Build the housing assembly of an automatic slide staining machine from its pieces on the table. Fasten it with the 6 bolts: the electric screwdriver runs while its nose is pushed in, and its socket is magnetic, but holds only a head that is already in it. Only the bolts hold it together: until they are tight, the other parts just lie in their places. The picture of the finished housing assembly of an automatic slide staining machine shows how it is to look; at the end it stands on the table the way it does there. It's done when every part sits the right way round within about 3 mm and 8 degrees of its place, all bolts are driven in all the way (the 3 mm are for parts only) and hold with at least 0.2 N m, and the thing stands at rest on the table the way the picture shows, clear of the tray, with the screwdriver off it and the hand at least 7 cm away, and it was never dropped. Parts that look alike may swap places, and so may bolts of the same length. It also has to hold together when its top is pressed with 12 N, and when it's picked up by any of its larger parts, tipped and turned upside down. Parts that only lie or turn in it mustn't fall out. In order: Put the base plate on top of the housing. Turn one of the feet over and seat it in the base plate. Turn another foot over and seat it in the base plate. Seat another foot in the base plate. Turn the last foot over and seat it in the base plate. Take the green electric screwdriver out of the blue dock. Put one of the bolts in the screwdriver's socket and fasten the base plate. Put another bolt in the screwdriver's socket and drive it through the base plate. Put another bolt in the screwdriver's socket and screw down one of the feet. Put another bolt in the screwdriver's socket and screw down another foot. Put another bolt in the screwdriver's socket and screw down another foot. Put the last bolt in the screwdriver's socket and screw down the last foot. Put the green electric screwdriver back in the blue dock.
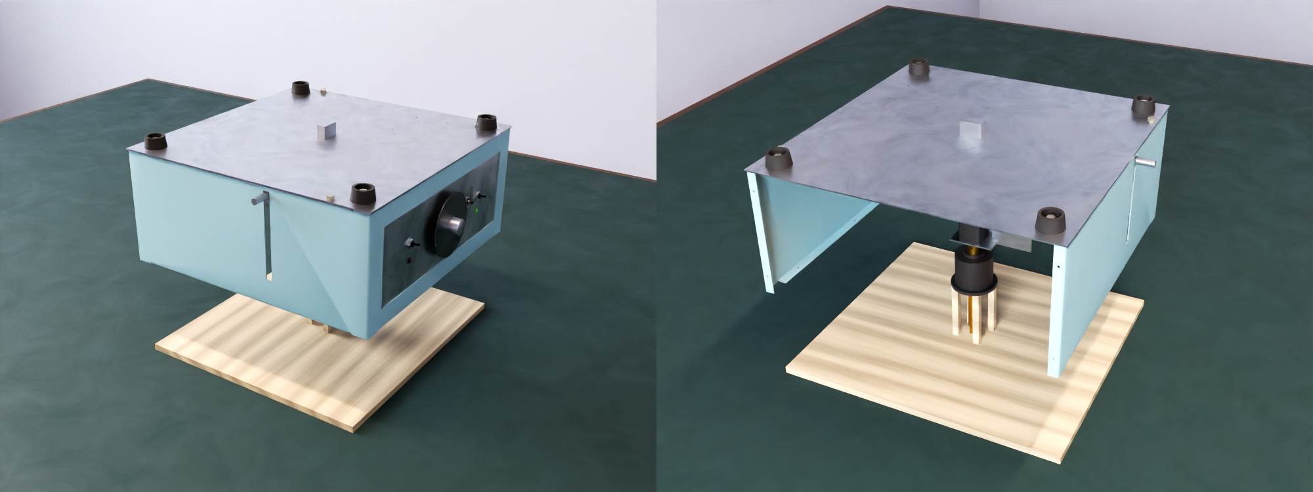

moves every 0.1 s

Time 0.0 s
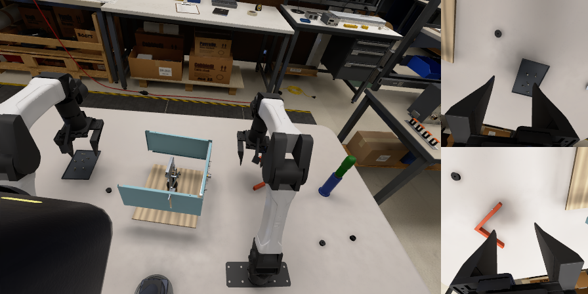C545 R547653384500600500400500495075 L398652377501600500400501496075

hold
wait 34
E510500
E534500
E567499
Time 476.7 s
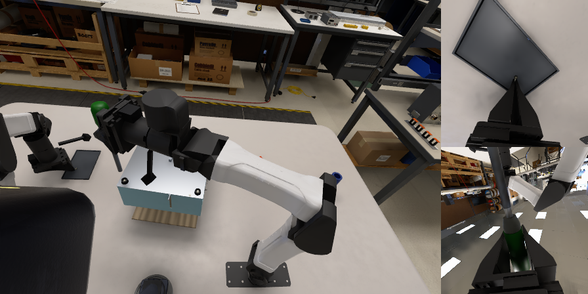C545 R441584344408504538462506408029 L378682381496600497550500413001

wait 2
R498485502
R496482508502500508500 L501497499
R493477516501500512500 L501492499
R491469529500500517500 L503482501500500499500
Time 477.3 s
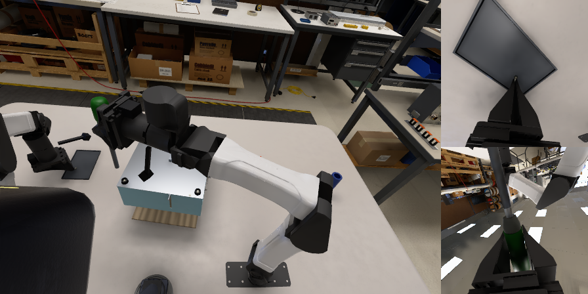C545 R440583346408502538462503408029 L378681381496600497550499413001

R490462540500500521500 L507473504502500497500
R491458547501499524500 L515464507504500493500
R493457550503498526500 L522459510506501489500
R499458551504496526500 L530456514509502485500
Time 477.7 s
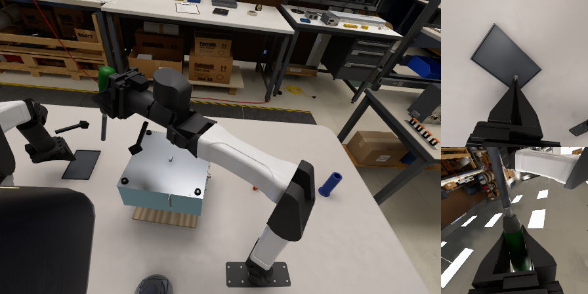C545 R435574363409483538463491408029 L383669384504600502549500413001

R506460549506495525500 L535456516511503482500
R511464545508494523500 L540456518514504480500
R515469542510493522500 L542456518515505479500
R518475537512492520500 L543456518516506478500
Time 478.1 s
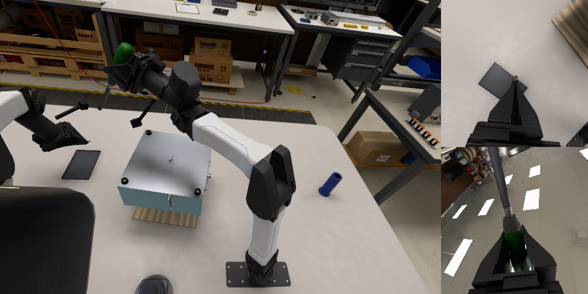C545 R437565381414459531473486405029 L397653391527594519545504411001

R521481532513491519500 L543455517517508478500
R524489527515490516500 L541452515517509477500
R525497523516490514500 L539449513518509477500
R525505517516490511500 L538449510518510477500
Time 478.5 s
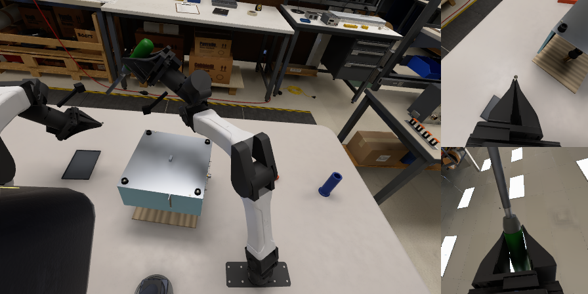C545 R443564394421441513487495401029 L412635398555576535538514409001

R524509511514491508500 L536449507519511478500
R520508506512494506500 L533448502519511480500
R515505502509496504500 L530450498517511483500
L526459497513508488500
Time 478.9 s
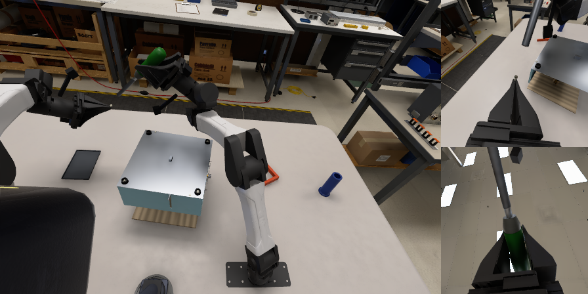C545 R449570398423436497498508400029 L425615400578548541530530409001

R506495498 L521470497509506492500
L514480498506503496500
R503493498502501504500 L509489499
hold
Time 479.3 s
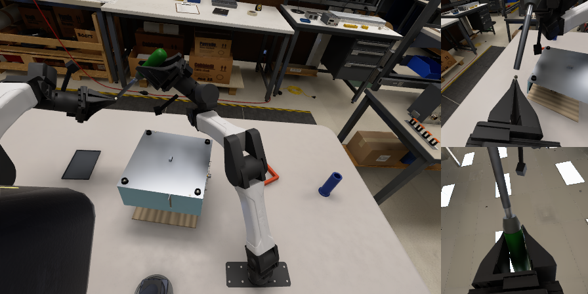C545 R449571398423436496498509400029 L430608399581541541528534410001

hold
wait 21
L502497500
L504495501
L505495502
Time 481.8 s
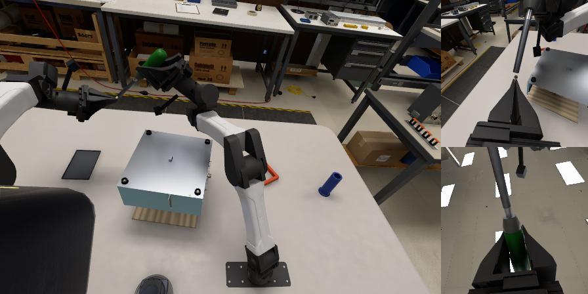C545 R449571398423436496498509400029 L431607400581541541528534410001

L505495501
L504496501
R504493499501501503500 L502497501501500500500
R503494499 L502498500
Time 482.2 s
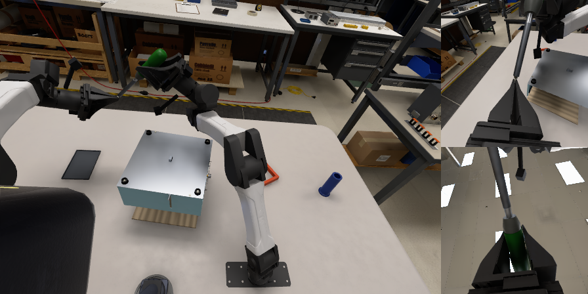C545 R450571398423436496498509400029 L432607400581542542528534410001

L503499500501501499500
L503499500
L504499498
L503500498
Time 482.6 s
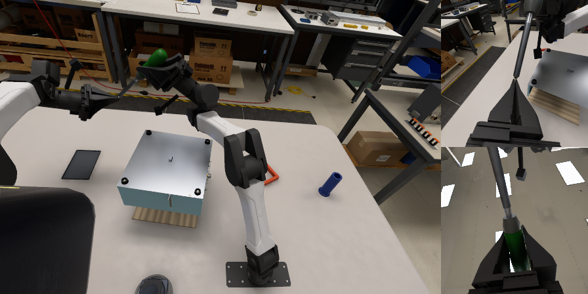C545 R450571398423436496498509400029 L433607400581541542528535411001

L503500499
L503499501
R503493498 L502498502
R501493497502501501500 L502497501
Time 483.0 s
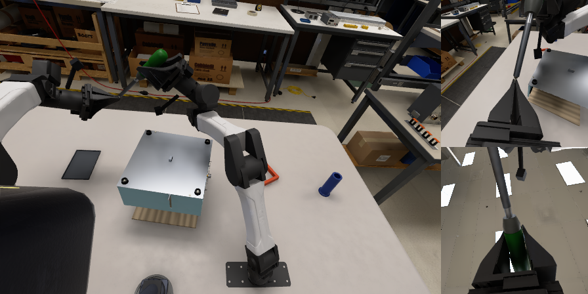C545 R450571398423436496498509400029 L433607401581541542528535411001

R497492496502502497500 L503497498501501499500
R491491495502503493500 L503496496502502498500
R486490494503504488500 L503495496
R483491493504506486500 L503493495502503497500
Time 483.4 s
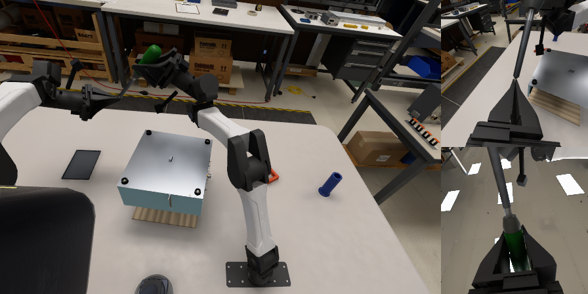C545 R446569397416446497495512401029 L433607401581541542528535411001

R481493492504507484500 L503491496
R480495493503509484500 L504489496502503496500
R480497494501510484500 L504488495503504496500
R482500496498513487500
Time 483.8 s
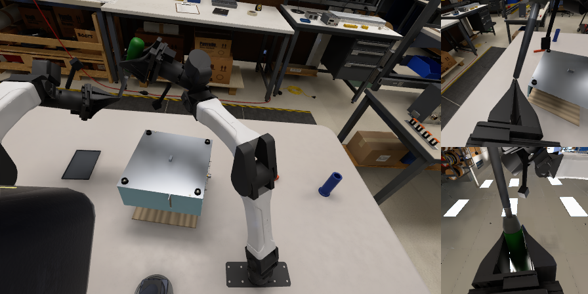C545 R439567394407463506486519403029 L433606401581541542528535411001

R486500498495517490500 L504489495
R492502500493520495500 L504489495
R498503502491522500500
R502504503490522503500
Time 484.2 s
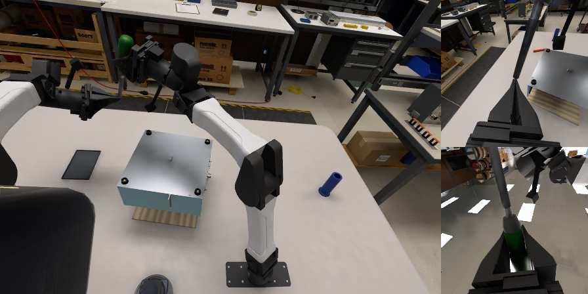C545 R437566395411469533461513409029 L433606400581541541528535411001

R503505504489522505500
R503505503489522505500
R503506503490521504500
R502506502490521504500
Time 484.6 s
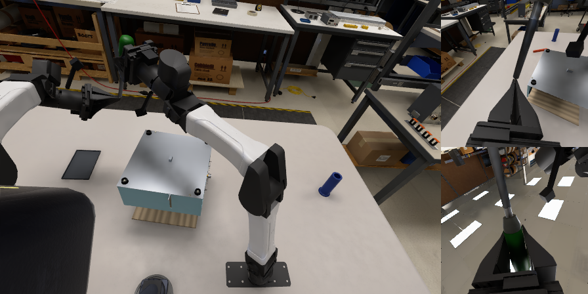C545 R439566396427468560436499423029 L433606400581541541528535411001

R502506502489521504500
R503506501489522504500
R502506501490522504500
R502507500490521504500
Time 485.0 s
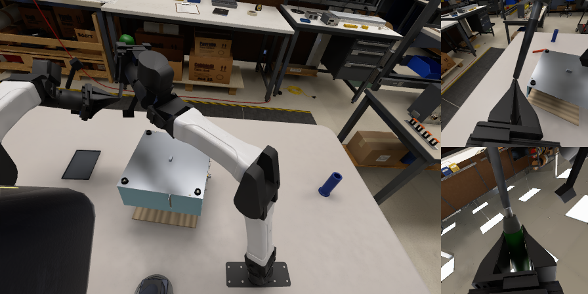C545 R440566397451473582417486446029 L434606400582540541527535410001

R501507500490520504500
R501507500491517504500
R500507499493514503500
R500503498496508502500 L501493498502501497500
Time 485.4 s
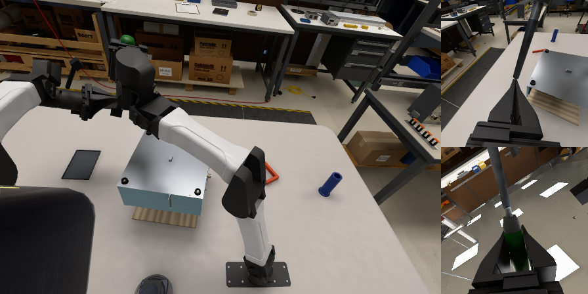C545 R442567397472479594408477468029 L433606400582540541527535410001

R499495498500501503500 L499497499501500499500
R500488497503497504500 L499501501499499501500
R502483497505496506500 L498505502498498502500
R502480496505497507500 L497506503498497502500
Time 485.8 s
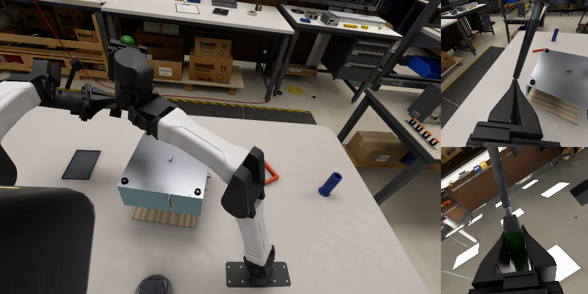C545 R442567397472478593409477467029 L433607400581542541528534410001

R502480496505497508500 L498505503499498502500
L498505503
hold
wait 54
R501481496504499507500 L499504502
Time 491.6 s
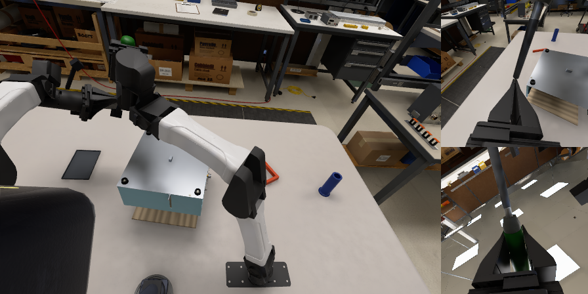C545 R442567397471478593409477466029 L433607400581541541528534410001

R500485497504498506500 L500502502500499501500
R500487498503499505500 L500500501500499500514
L500500501500499500513
hold
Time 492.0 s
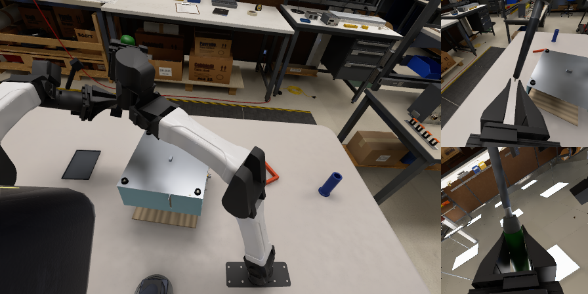C545 R442567397471478593409477466029 L433607400581541541528534410014

hold
L499501501
R501486497 L497503501
R503484497503498505500 L496506501499500501500
R505482498 L493513500498500501500
R507480497504495503500 L492522498494501501500
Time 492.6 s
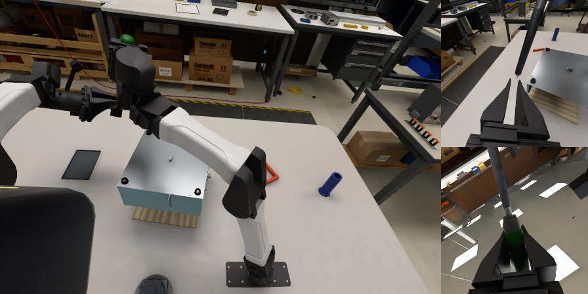C545 R443566397470478593409477465029 L432608400581542541528534410014

R511481498506492502500 L496532497488501501500
R514486497507488499500 L503540496481501504500
R514496496507485497500 L510545495476500509500
R514506493508484494500 L516547493475501514500
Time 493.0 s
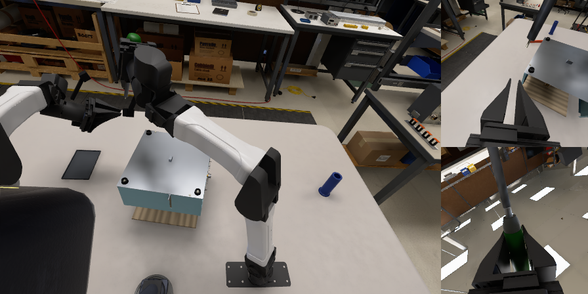C545 R446565397459476588412482455029 L432620399580550532527518405014

R515514490509483493500 L520546492476501518500
R515520488509484493500 L519543492478501521500
R514524486509485494500 L515538493482502523500
R513525487508488495500 L511532494486502522500
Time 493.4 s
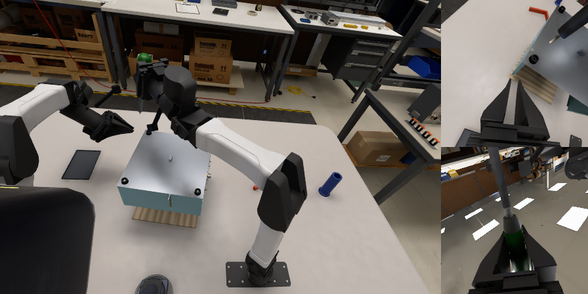C545 R452578394437479575424499435029 L439638396564576509524492403014

R510520489507491498500 L507523495491502518500
R507511493506495500500 L504515497495501512500
R504500496 L502508499497501506500
R502492497506499504500
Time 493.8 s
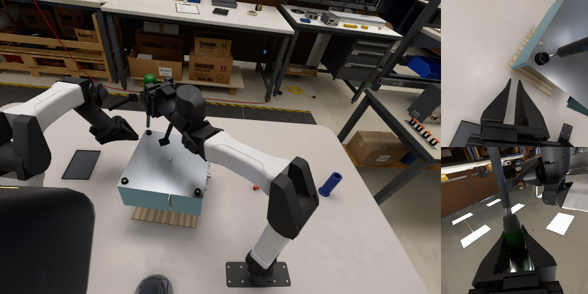C545 R454589392430482569430505429029 L442645395550587500524487404014

hold
hold
hold
hold
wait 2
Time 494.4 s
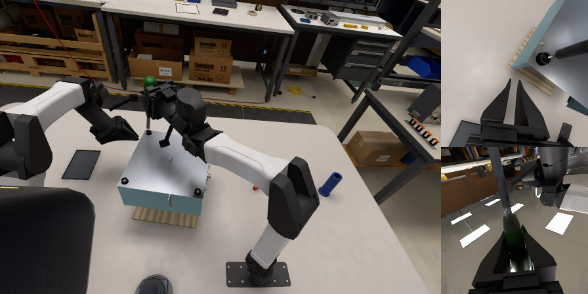C545 R454590392430481568430505429029 L442645395550587500524486404014

hold
hold
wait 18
R501484499
R500485499
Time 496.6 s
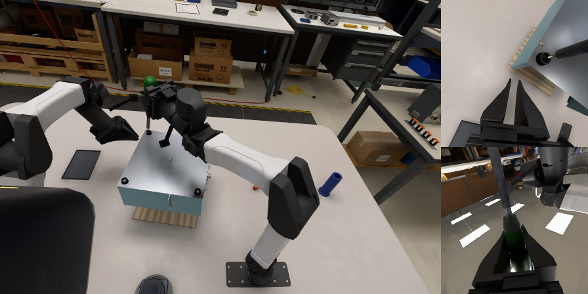C545 R454590392430481568430505429029 L442645395550587500524486404014

R500487499
R500489499
R500490499
R501489500
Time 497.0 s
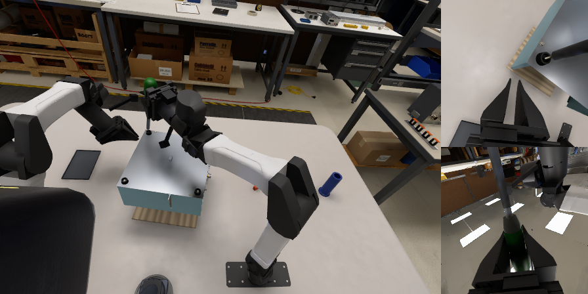C545 R454591392430481568430505429029 L442645395550587500524486404014

R501489499
R501490499504500503500
R500491499504500502500
R501491499505500501500
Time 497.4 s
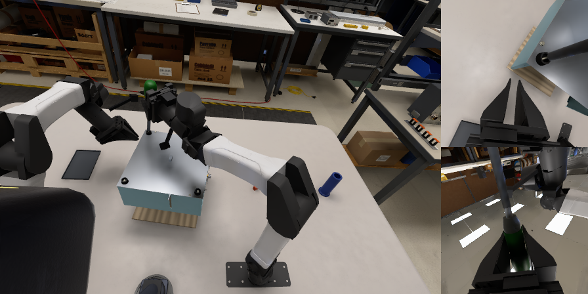C545 R454593392429482568430506429029 L442645395550587500524486404014

R502490499504500502500
R501490499503500503500
R501490498501500504500
R501490498500500505500
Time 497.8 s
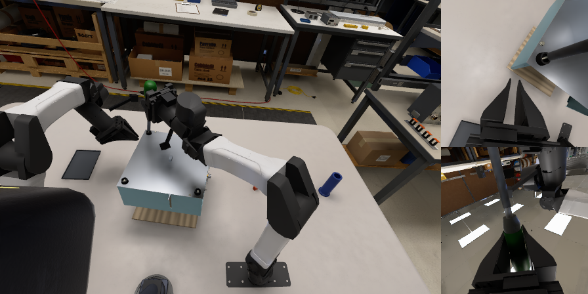C545 R454593391429481568430506429029 L442645395550587500524486404014

hold
R501490499503500503500
R501489499505500501500
R501489499506500501500
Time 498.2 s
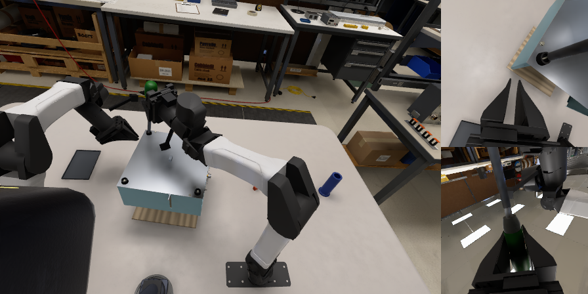C545 R454594391429482569430506429029 L442645395550587500524486404014

R501488499505500502500
R501487499503500504500
R501488498501499505500
R501488497501499506500
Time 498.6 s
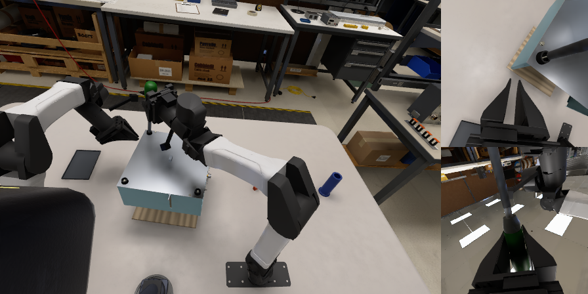C545 R454594391429482568430506429029 L442645395550587500524486404014

hold
R501488499503500503500
R502488499505500501500
R502488499506500500500
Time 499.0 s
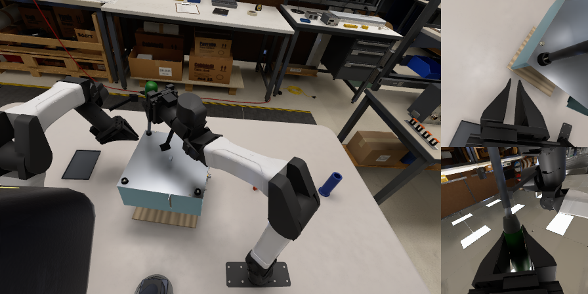C545 R455594391429482568430505429029 L442645395550587500524486404014

hold
R501488499503500504500
R498488501500500503500
R493487505496500500500
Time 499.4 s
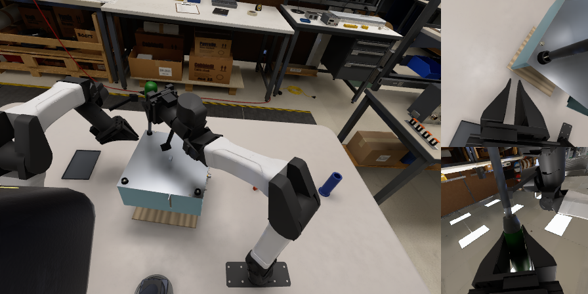C545 R454594391429483568430506429029 L442645395550587500524486404014

R490487510494500496500
R489487512495500495500
R488487512496500495500
R488487511496500496500
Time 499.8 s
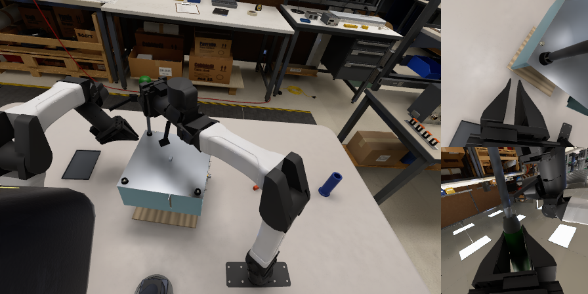C545 R450594395428498569431506428029 L442645395550587500524486404014

R491486509498500498500
hold
R497485502503500503500
hold
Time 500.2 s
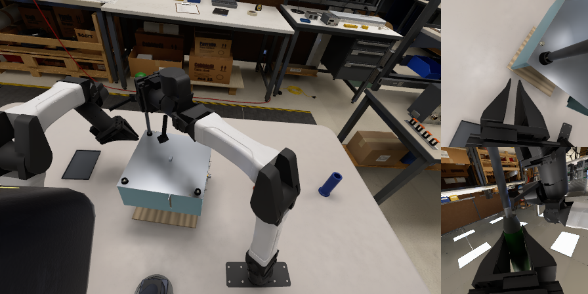C545 R448594396428506569432506427029 L442645395550587500524486404014

hold
hold
hold
R499486502
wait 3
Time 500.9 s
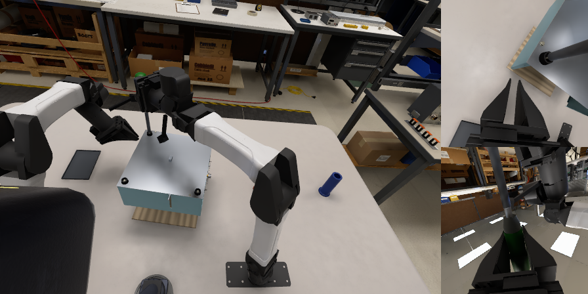C545 R448594397428506569431506427029 L442645395550587500524486404014

hold
hold
hold
hold
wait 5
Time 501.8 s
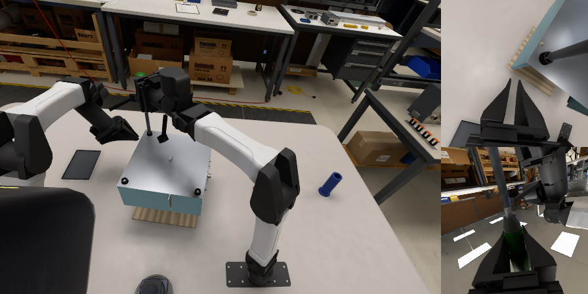C545 R448594397428506569431506427029 L442645395550587500524486404014

hold
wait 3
R498487501
R498488502503500504500
R498489503
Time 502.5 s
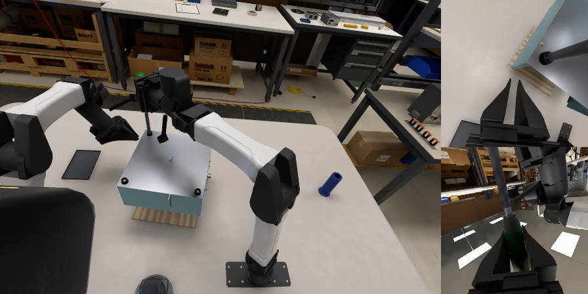C545 R448595397428506569431505428029 L442645395550587500524486404014

R497489502503500503500
hold
R499490502
hold
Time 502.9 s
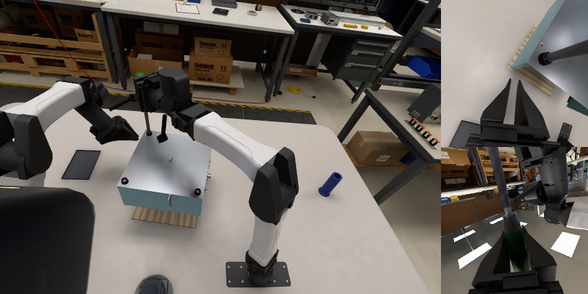C545 R448595397428506569431505428029 L442645395550587500524486404014

R498491502
hold
hold
R499490500502500504500
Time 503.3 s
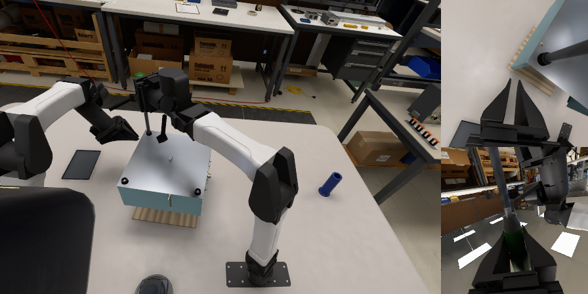C545 R448595397428507569431505428029 L442645395550587500524486404014

R498491500
hold
R500492501503500502500
R500492501504500501500
R500493501
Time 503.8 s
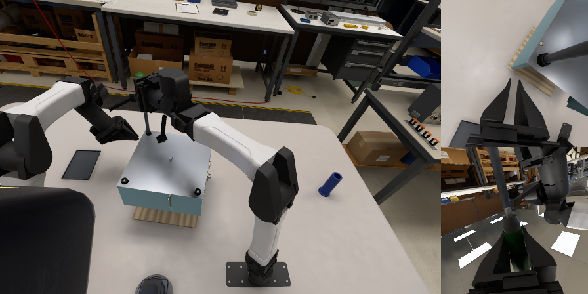C545 R447595397428506569431505427029 L442645395550587500524486404014

R500493501
R499493500502500503500
R500493500501500504500
R499494500
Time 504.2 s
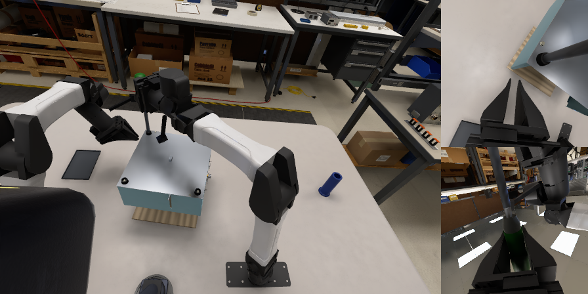C545 R448595397428505569431506428029 L442645395550587500524486404014

R499494500501500503500
R499494500502500501500
R500495501503500501500
R501494501503500501500
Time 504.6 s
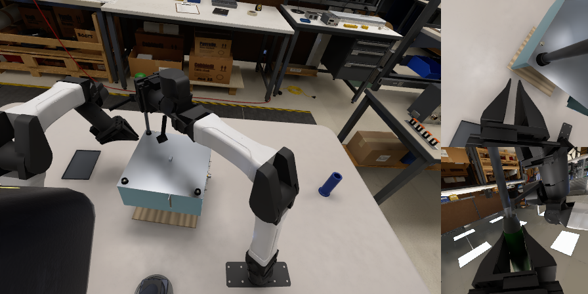C545 R448595397428505569431506428029 L442645395550587500524486404014

R499494500
R499494500502500502500
hold
R499494501
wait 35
R499498501500500501500 L496501500501500501500
